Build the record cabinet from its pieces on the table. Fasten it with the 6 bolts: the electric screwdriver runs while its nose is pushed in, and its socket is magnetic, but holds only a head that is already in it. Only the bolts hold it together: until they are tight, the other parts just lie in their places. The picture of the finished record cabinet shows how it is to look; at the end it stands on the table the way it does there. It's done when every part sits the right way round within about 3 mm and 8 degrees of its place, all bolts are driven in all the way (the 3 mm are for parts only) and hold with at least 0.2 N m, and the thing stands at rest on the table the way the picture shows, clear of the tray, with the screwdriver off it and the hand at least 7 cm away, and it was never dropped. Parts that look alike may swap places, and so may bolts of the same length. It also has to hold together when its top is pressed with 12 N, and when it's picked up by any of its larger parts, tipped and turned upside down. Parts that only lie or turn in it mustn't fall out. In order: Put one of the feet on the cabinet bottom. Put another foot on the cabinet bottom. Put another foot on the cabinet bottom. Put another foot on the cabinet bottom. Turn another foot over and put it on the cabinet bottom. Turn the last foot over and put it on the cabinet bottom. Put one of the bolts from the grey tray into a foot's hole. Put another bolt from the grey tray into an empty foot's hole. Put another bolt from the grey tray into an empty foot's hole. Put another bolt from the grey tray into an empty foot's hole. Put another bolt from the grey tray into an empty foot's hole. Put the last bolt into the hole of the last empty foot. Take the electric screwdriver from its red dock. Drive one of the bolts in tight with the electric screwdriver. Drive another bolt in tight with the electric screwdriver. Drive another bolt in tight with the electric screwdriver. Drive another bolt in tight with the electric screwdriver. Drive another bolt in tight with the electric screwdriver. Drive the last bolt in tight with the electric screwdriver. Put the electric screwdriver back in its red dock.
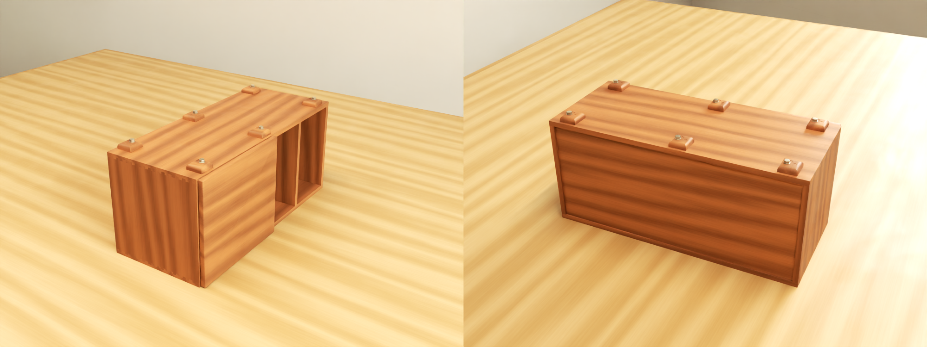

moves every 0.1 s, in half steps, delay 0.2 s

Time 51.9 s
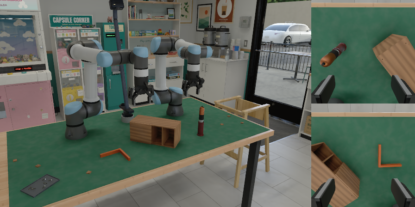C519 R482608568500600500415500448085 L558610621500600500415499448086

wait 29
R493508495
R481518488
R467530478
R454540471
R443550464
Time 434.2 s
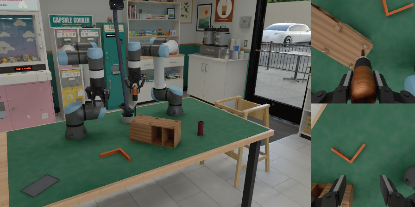C519 R424609565500600500405500532055 L468605622500600500403500477034

L528490565500504500500
L522502552
L517512538
L511518524
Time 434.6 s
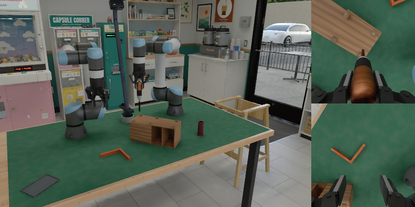C519 R424609565500600500405500532055 L474602636499600499402499480034

L505516509
L500510500502502499500
hold
hold
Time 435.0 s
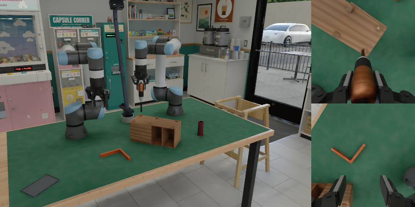C519 R424609565500600500405500532055 L476606640499600500402499480034

L500498500
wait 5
L501500502
L499502503
L498504505
L498506505
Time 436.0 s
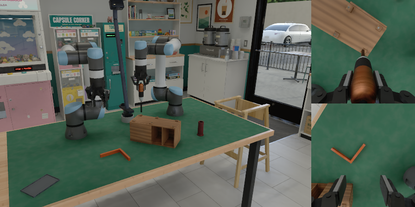C519 R424609565500600500405500532055 L476606640500600500402500480034

L498506505
L498506505
L498504505
L499504503
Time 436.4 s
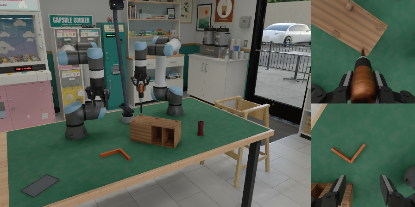C519 R424609565500600500405500532055 L476607641500600500402500480034

hold
L500502500
hold
L500502500
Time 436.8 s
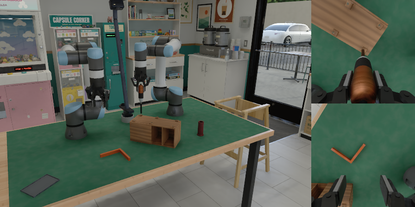C519 R424609565500600500405500532055 L476609642500600500402500480034

L500502500
L500502500
L500502500
L500502500
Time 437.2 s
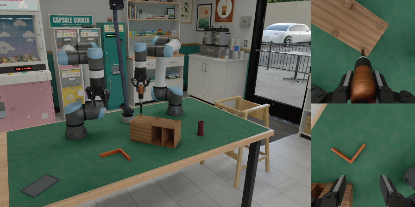C519 R424609565500600500405500532055 L476609642500600500402500480034

L500498500
hold
hold
hold
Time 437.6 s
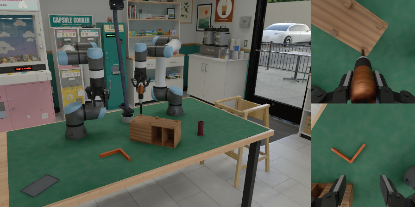C519 R424609565500600500405500532055 L476610642499600500402499480034

hold
hold
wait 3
L500500500
L502502499
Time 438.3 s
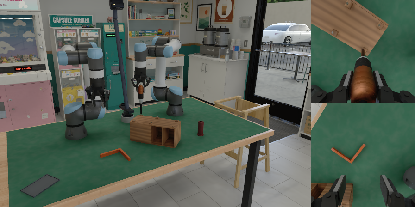C519 R424609565500600500405500532055 L476610642500600500402500480034

L503504501
hold
L500506500
hold
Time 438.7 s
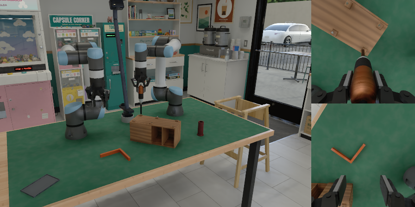C519 R424609565500600500405500532055 L476610642499600500402499480034

L500506500
hold
L502506499
hold
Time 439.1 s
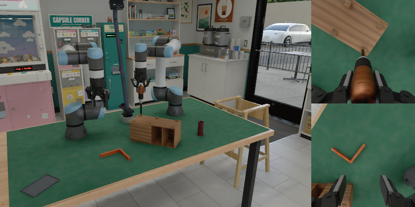C519 R424609565500600500405500532055 L476610642499600500402499480034

hold
L501506502
L501508502
hold
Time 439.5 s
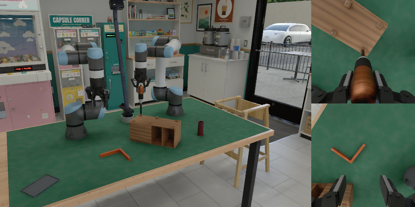C519 R424609565500600500405500532055 L476610642499600500402499480034

hold
hold
hold
L502506499
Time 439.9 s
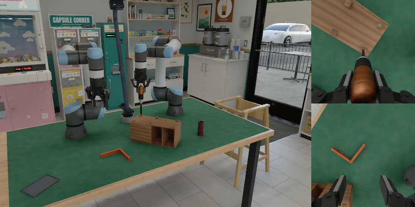C519 R424609565500600500405500532055 L476610642499600500402499480034

hold
L500508500
hold
hold
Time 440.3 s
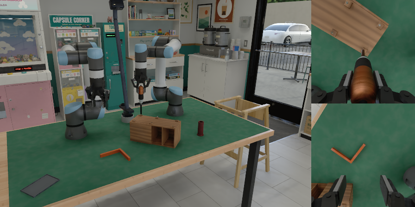C519 R424609565500600500405500532055 L476611642499600500402499480034

hold
L500508500
hold
hold
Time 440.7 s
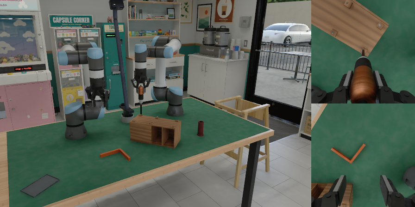C519 R424609565500600500405500532055 L476611642499600500402499480034

hold
L502508499
hold
hold
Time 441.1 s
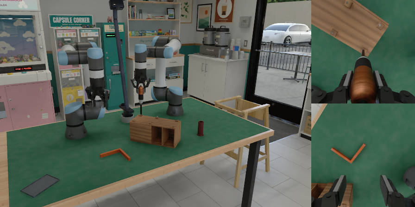C519 R424609565500600500405500532055 L476611642499600500402499480034

hold
hold
hold
L500508500
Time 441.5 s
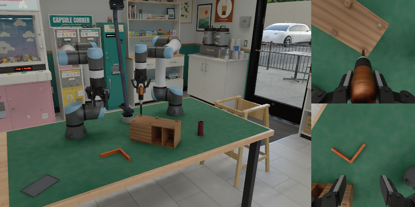C519 R424609565500600500405500532055 L476611642499600501402499480034

hold
hold
hold
hold
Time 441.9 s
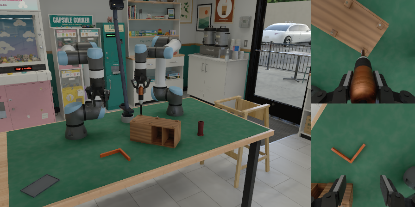C519 R424609565500600500405500532055 L476611642499600500402499480034

hold
L500508500
hold
hold
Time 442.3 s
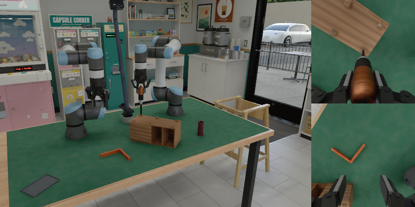C519 R424609565500600500405500532055 L476612642499600500402499480034

hold
L502508499
hold
hold
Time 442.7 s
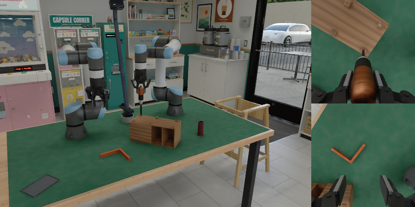C519 R424609565500600500405500532055 L476612642499600500402499480034

hold
L500508500
hold
hold
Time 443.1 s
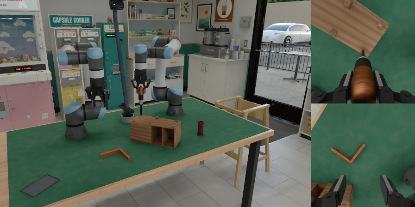C519 R424609565500600500405500532055 L476612642499600500402499480034

hold
hold
L502508499
hold
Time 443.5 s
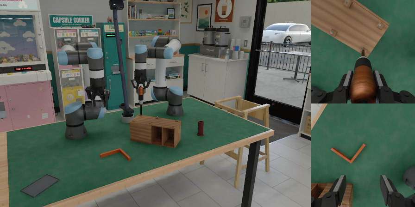C519 R424609565500600500405500532055 L476612642499600500402499480034

hold
L500508500
hold
hold
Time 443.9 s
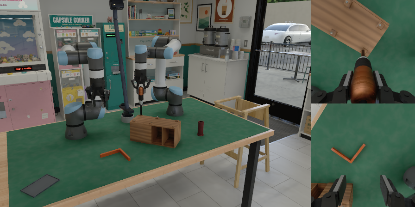C519 R424609565500600500405500532055 L476612642499600500402499480034

L502508499
hold
hold
L500508500
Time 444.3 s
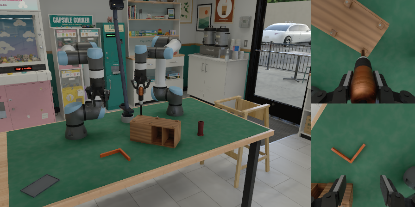C519 R424609565500600500405500532055 L476612642499600500402499480034

L500510500
hold
hold
hold
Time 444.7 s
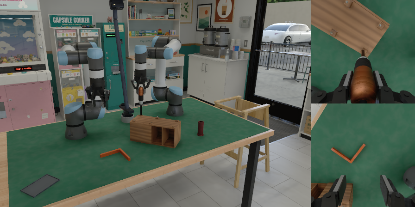C519 R424609565500600500405500532055 L476613642499600500402499480034

hold
hold
hold
hold
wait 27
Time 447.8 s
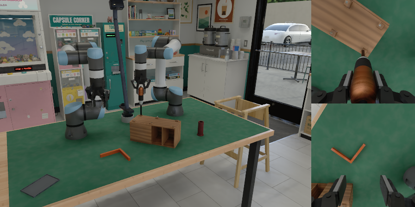C519 R424609565500600500405500532055 L476613642499600500402499480034

L502504499500496500500
L503498501500492500500
L501490502499492498500
L500484500499496498500
